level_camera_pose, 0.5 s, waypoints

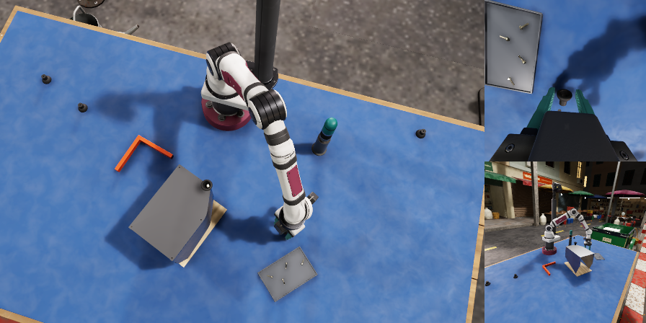R 109 1289 195, -7 100 -5, -61 0 79, 42. Camera 1307, -1 95 30, 100 1 0
R527822299493600495439500579042

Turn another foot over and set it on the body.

R527822298538588530439500579042
